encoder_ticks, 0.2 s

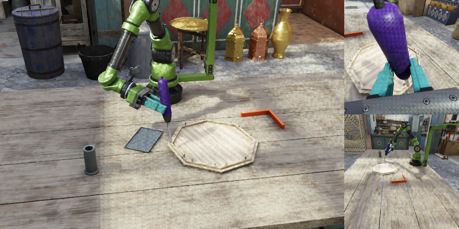R joints 24 31 -18 117 -71 -107 -130, 381 -54 917, 44 84 -32, 89 -38 24, 33. Camera 1481 -205 1527, -86 14 -50, 16 99 1
2322,2398,1841,3385,1237,828,567,33

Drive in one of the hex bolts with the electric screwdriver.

2323,2399,1842,3385,1239,827,567,0
